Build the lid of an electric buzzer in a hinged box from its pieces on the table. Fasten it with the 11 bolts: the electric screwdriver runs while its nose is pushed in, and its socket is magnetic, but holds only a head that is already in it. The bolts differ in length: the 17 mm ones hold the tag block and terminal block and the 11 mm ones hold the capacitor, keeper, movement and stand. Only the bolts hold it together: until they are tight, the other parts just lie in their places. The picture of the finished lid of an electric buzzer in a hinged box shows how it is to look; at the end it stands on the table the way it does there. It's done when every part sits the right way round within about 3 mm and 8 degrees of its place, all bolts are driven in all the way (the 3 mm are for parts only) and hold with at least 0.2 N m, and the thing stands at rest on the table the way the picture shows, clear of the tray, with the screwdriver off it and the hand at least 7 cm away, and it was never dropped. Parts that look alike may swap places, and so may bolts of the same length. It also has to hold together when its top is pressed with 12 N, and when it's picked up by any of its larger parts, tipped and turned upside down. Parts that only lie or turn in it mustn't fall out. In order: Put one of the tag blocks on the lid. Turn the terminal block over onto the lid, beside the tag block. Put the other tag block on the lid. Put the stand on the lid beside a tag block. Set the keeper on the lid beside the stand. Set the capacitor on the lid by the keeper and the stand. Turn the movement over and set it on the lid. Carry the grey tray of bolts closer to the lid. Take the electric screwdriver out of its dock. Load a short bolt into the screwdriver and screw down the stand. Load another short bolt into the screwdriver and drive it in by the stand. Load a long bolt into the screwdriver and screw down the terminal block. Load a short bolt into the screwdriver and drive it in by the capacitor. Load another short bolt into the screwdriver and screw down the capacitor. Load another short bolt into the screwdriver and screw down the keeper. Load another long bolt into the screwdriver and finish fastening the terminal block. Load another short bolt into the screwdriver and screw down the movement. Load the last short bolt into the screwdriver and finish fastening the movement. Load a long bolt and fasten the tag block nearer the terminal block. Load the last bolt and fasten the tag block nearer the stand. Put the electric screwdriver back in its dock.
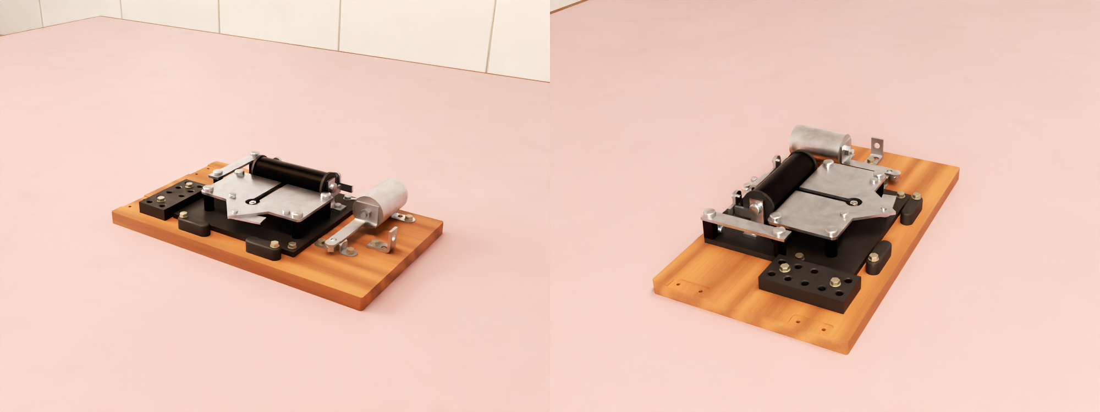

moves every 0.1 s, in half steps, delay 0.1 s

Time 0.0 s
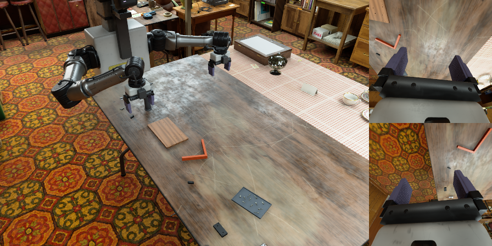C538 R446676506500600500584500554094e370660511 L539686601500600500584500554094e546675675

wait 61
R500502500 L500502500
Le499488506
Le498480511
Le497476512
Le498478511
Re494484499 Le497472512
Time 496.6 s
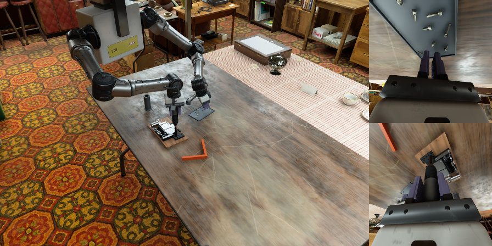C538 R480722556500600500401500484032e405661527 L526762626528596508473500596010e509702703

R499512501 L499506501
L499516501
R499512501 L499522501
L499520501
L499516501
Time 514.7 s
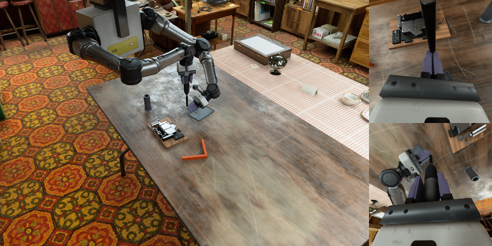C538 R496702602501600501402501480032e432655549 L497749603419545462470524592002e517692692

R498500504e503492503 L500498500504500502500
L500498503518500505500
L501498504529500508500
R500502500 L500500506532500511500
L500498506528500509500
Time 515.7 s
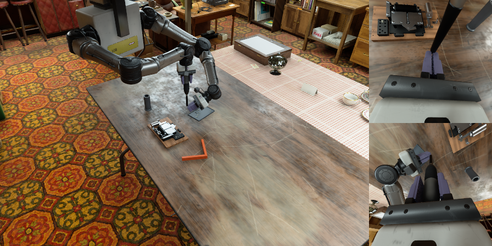C538 R495702603501600500402501480032e432654549 L497749605416547474470499595002e518689687

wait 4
R501502499501494501500
R504502499501480501500
R507504502501466501500
R507504502501460501500
R504502502500460500500
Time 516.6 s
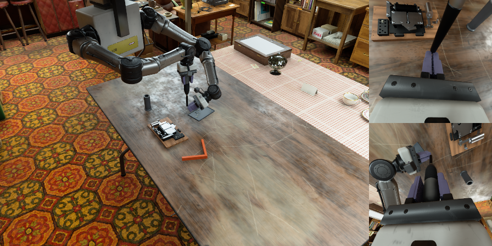C538 R496702603500600500407500464032e433654550 L497750605416547474470499595001e518689687

R503502500500460500500
R504500502500460500500
R504498502503460500500
R503498503500460500500
R503500503503462500500
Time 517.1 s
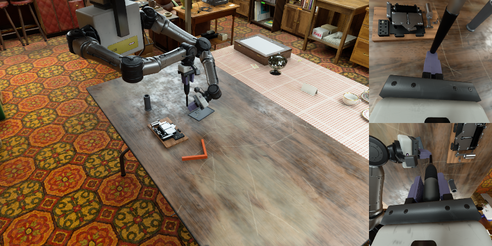C538 R497703603499600500426500433032e434654551 L497749605416547474470499595000e518689687

R503500503500462500500
R503498503500460500500
R503498503500460500500
R503498503500460500500e503492503
R501498504501460499500
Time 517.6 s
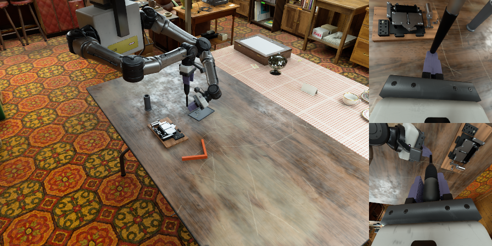C538 R497703604499600500454499411032e434653552 L497749605416547474470499595000e518689687

R501498504501462499500
R501498504501462499500
R501498504500460500500
R503498503501460499500
R501498504503462500500
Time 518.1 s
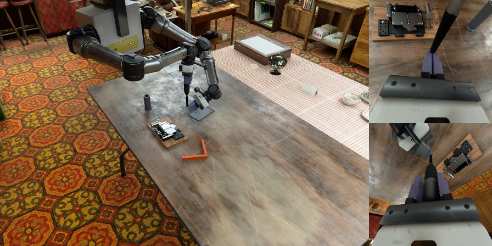C538 R497703605499600499489499401031e435652553 L497749605416547474470499595000e518689687

R501498501503470500500
R501498501501490499500
R500498500501506499500
R500498500500508500500
hold
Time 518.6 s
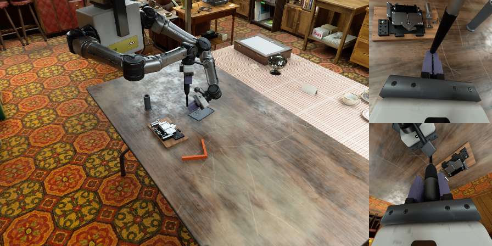C538 R497703605499600499502499400032e435652553 L497749605416547474470499595002e518689687

hold
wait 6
R500498500503506500500
R500498497503522500500e499496496
R499498496500534500500
R497498497500540500500
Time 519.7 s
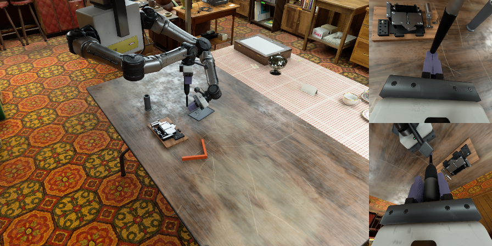C538 R497703605499600500491500400032e435652553 L497749605416547474470499595000e518689687

R499498496500540500500
R499500496501540501500
R499500496501540501500
R499500499500538500500
R499500499500530500500
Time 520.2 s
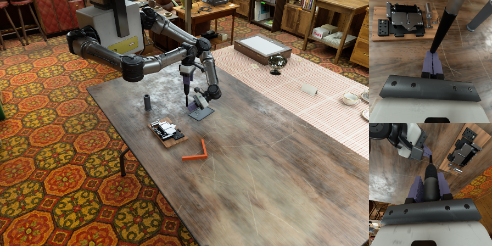C538 R497703604499600500456500410032e434653552 L497749605416547474470499595000e518689688

R500500500500510500500
R500498500501494501500
hold
R501498501500496500500
hold
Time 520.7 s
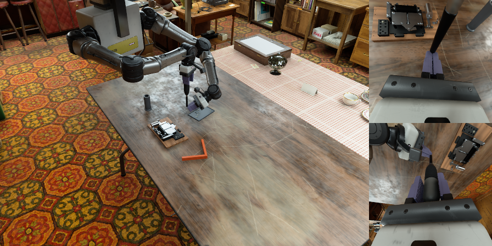C538 R497703604499600500451499413032e434653551 L497749605416547474470499595001e518689688

hold
hold
hold
R500500500
hold
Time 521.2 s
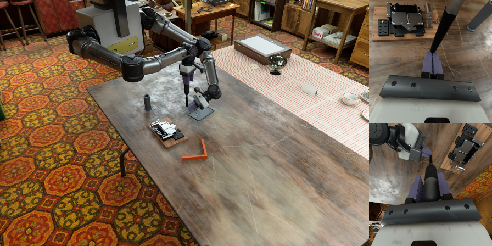C538 R497703604499600500452499412032e434653552 L497749605416547474470499595001e518689688

hold
L500500500500500500514
L500500500500500500509
hold
R500498500
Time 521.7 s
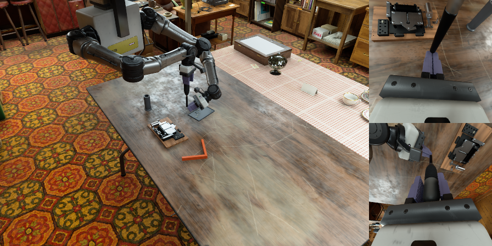C538 R497703604499600500452499412032e434653552 L497749605416547474470499595001e518689688

hold
hold
hold
hold
hold
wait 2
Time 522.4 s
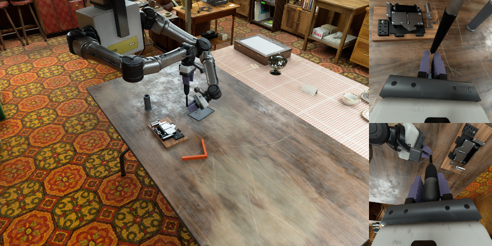C538 R497703604499600500452500412032e434653552 L497749605416547474470499595009e518689688

hold
hold
hold
hold
hold
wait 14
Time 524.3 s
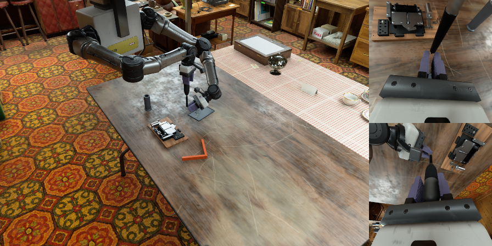C538 R497703604499600500452500412032e434653552 L497749605416547474470499595009e518689688

hold
hold
hold
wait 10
R500494500 L504496502
R499476499 L521488505e506486500
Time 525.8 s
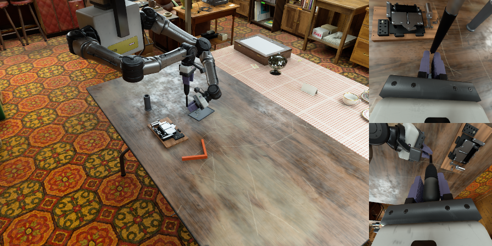C538 R497703604499600500452500412032e434653552 L497749605416547474470499595009e518689688

R489460494 L536482510497500494500
R461472479 L539490513492504474500
R430498464 L529502516489508456500
R411512455e437504430 L522510515486512447500
R408516452 L522512515488512443500
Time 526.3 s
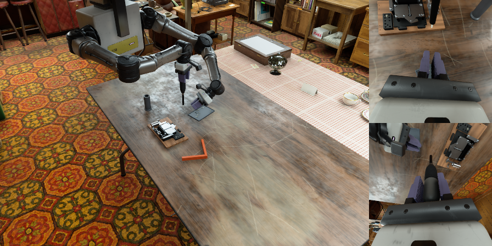C538 R489698600500600500452500412032e429651545 L504747607424559473473508596009e521684691

R408518452 L521512513490514443500
R407520450 L519512515493516443500
R410518450 L521510513496520443500
R410520450 L524508513496522443500e514462500
R412524453 L524508513499522443500
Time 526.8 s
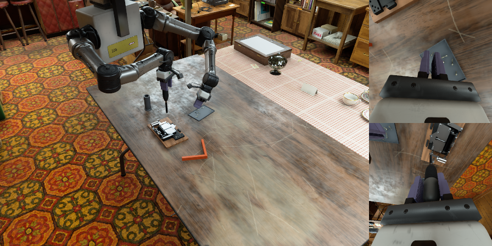C538 R466703587500600500452500412032e409653528 L509750611459588476496525597009e525675696

R421528459 L524508516503522445500
R444540470 L522508515506522445500
R472552485 L524508513509522445500
R490556495e490524501 L524510513512522445500
R497548500 L521516513514522451500
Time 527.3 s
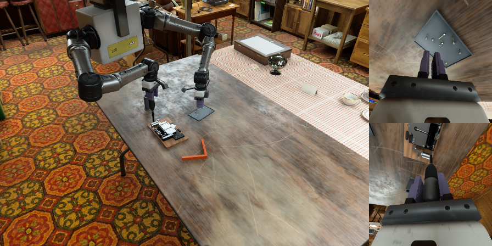C538 R449712579499600500452500412032e392658520 L515752615502598482527516595009e527669695

R500534500 L514532509511516465500
R500522500 L508544506506508480500
R500510500 L503540503503502492500
L501526501
L501512499
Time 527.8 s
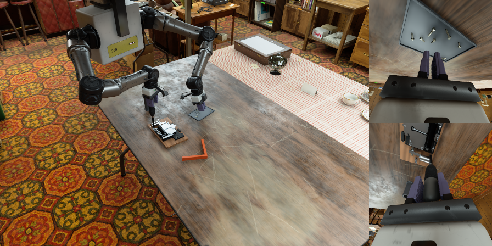C538 R449721578499600500452500412032e392663521 L518760617527596488540500592009e526673689

L500504500
hold
hold
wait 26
R500500500
hold
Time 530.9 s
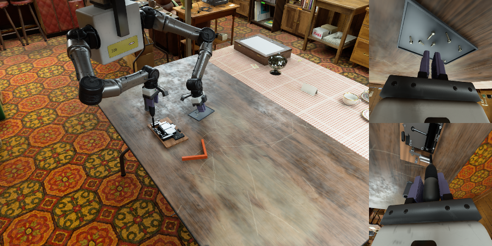C538 R449721579499600500452500412032e392663521 L519762617527596489540500592009e525674689

R499502499
R499504499
R499508499
R500508500
R500508500
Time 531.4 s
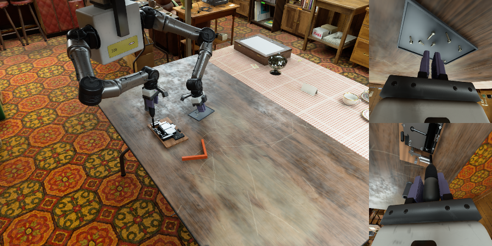C538 R449722578499600500452500412032e392663521 L519762617527596489540500592009e525674689

R501506501
R500498500
hold
hold
hold
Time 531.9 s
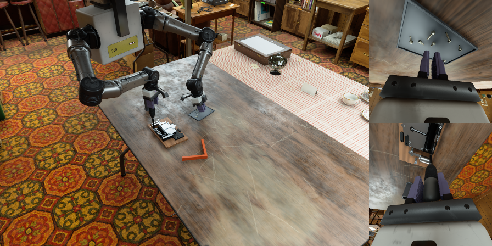C538 R449723578499600500452500412032e392664521 L519762617527596489540500592009e525674689

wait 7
R501498501
R504500502
hold
hold
R499500499
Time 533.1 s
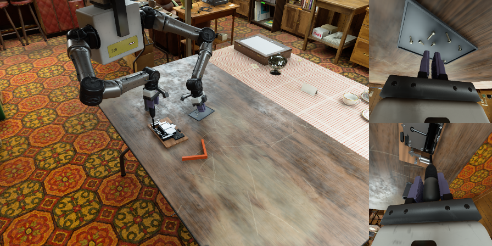C538 R449723578498600500452499412032e392664521 L519762617527596489540500592009e525674689

R493500498
R492500497
R493500498
R499500501
R500500506
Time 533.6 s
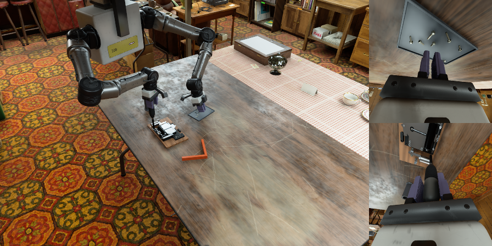C538 R448723578500600500452501412032e390664520 L519762617527596489540500592009e525674689

R501500507
hold
R500500500
R502502493
R502502490
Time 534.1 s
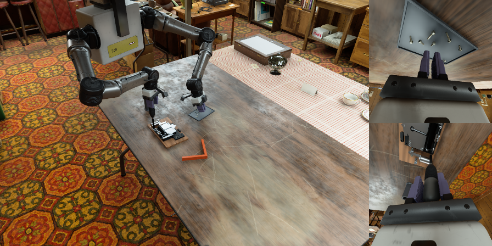C538 R449723579500600499452499412032e392664521 L519762617527596489540500592009e525674689

hold
R500502500
R500502503
R498502504
hold
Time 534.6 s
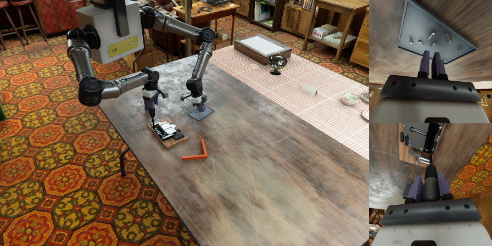C538 R449723578499600500452500412032e391664521 L519762617527596489540500592009e525674689

hold
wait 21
R499506501
R499514501
R500516500
hold
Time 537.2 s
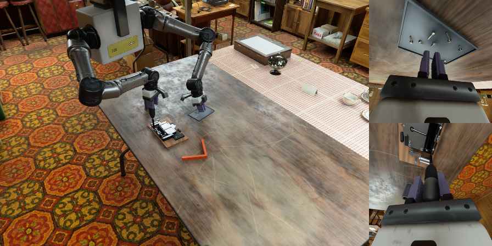C538 R449724578500600500452500412032e391664521 L519762617527596488540500592009e525674689

hold
hold
hold
R499510501
L499508501
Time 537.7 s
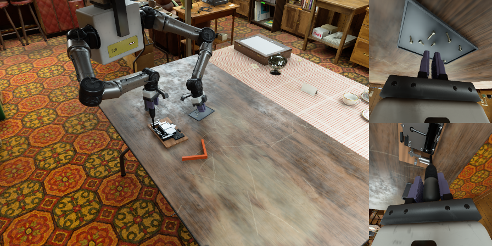C538 R449724578499600500452500412032e392664521 L519762617527596488540500592009e525674689

L499518501
L499522501
L499518501
L499512501
R499510501 L500508503
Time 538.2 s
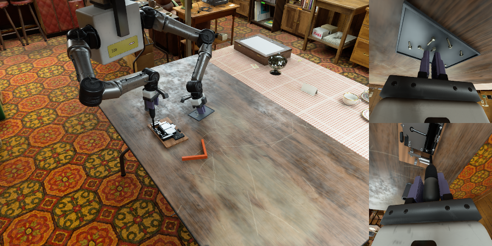C538 R449724578499600500452500412032e392665521 L519765617527596488540500592009e524676688

L501504501
hold
L501504501500500500491
hold
hold
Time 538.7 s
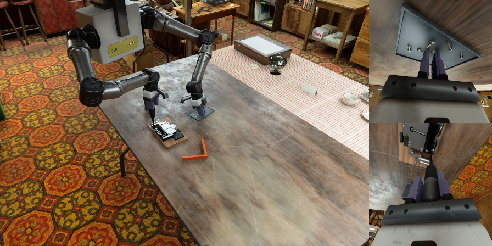C538 R449725578499600500452499412032e392665521 L518766617527596488540500592009e524677688

hold
R497510500
hold
hold
hold
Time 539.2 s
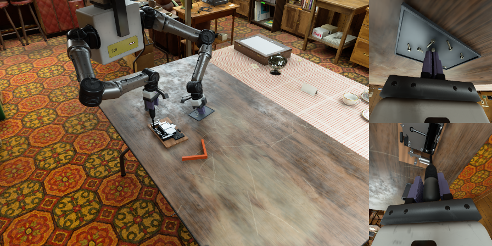C538 R449725578499600500452500412032e391665521 L519766617527596488540500592002e524677688

R499508501
hold
R499510501
hold
L499500501
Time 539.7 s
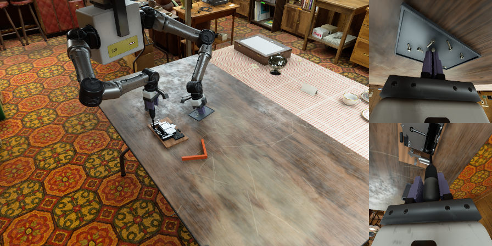C538 R449725578499600500452500412032e392665521 L519766617527596488540500592002e524677688

L499480501
L497458500499500501500
L493444496494496514500
L485446490489490527500e511468523
L478464485486486541500
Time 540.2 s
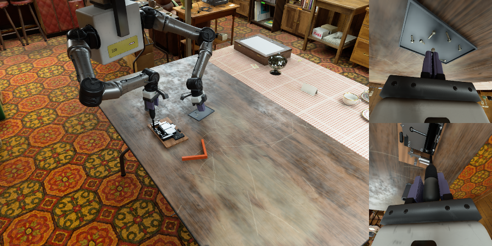C538 R449725578499600500452500412032e392665521 L518759617523596487539503592002e526673691

R499510501 L471484481483484549500
L469496482484484553500
L471494481486484552500
L471494481488484555500
L471492481491484555500
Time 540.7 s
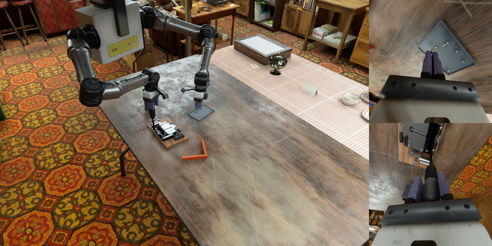C538 R449725578499600500452499412032e392665521 L511754612485596475519528594002e526672696

L469492482493484556500
L471490481494486555500
L471490481497488555500
L471490481500488558500
L471490484501490557500
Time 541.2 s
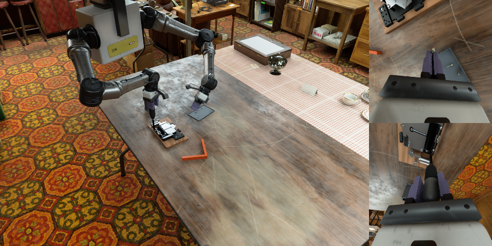C538 R449725578499600500452499412032e392665521 L504751607446576465490535593002e523680696

L472488485501492554500e482536478
L479490487503496544500
L486494491502498531500
L492498497502500517500
hold
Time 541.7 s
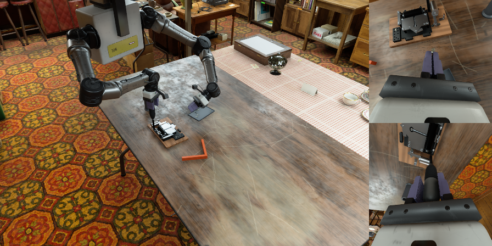C538 R449725578499600500452500412032e392665521 L498749603421548462472525592002e518689691

hold
hold
L499500501
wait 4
R499508501500498500500
R499502501500494500500
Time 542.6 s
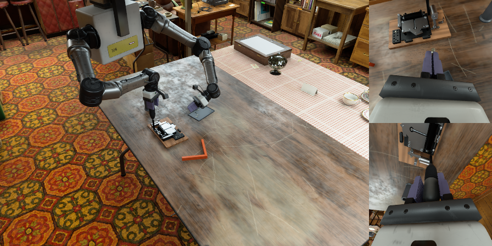C538 R449725578499600500452499412032e392665521 L497749603420546463471524593002e518689691

R499492501500492500500
R499482501 L500500500
R500480500
R500482500501500501500
hold
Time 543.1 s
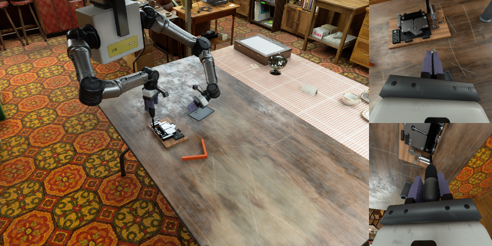C538 R449722579499600499456499410032e392663521 L497749603420546463471524593002e518689691

hold
hold
hold
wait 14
R500492500
R500468500
